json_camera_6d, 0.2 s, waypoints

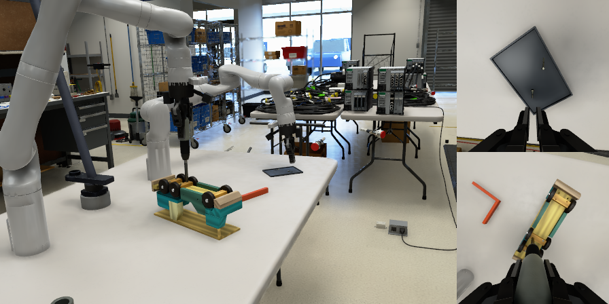R -137 -67 1252, 3 97 24, -23 24 -94, 35. L 268 20 1720, 18 96 20, 27 -24 93, 10. Camera 509, -4 -97 -24
{"right": {"position": [-0.137, -0.067, 1.252], "rotation": [0.972, 0.027, -0.232, -0.231, 0.240, -0.943], "gripper": 0.035}, "left": {"position": [0.268, 0.020, 1.720], "rotation": [-0.946, 0.110, 0.304, 0.272, -0.239, 0.932], "gripper": 0.010}}

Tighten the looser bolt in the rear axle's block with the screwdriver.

{"right": {"position": [-0.137, -0.064, 1.252], "rotation": [0.972, 0.029, -0.232, -0.232, 0.240, -0.943], "gripper": 0.025}, "left": {"position": [0.268, 0.021, 1.720], "rotation": [-0.946, 0.110, 0.304, 0.272, -0.239, 0.932], "gripper": 0.010}}
